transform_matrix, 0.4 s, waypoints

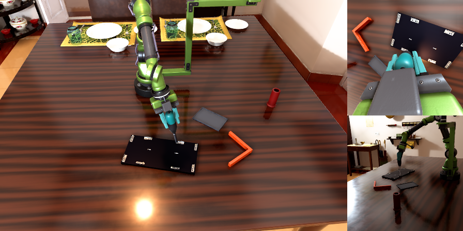R 435 89 162, 22 25 -94, 26 -95 -19, 40. Camera 1111 41 865, -71 6 -70, 9 100 0
matrix: 0.941 0.258 0.218 0.435 0.201 -0.946 0.254 0.089 0.272 -0.195 -0.942 0.162; gripper: 0.040

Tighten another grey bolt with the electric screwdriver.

matrix: 0.942 0.259 0.213 0.435 0.206 -0.948 0.242 0.089 0.265 -0.184 -0.946 0.161; gripper: 0.030
